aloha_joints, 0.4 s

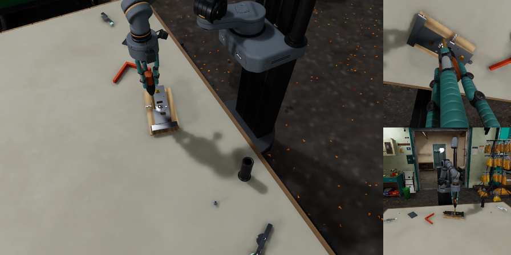R joints 19 -41 20 102 -19 68 -56, 533 80 206, 0 -1 -100, 86 -50 0, 36. Torso joints 721. Base. Camera 743 882 1025, -25 -53 -81, -90 45 -2
[0.327, -0.714, 0.354, 1.773, -0.337, 1.191, -0.980, 0.28, 0.721, 0.000, 0.000, 0.000]

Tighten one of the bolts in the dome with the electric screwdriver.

[0.330, -0.719, 0.363, 1.788, -0.327, 1.162, -0.969, 0.19, 0.721, 0.000, 0.000, 0.000]
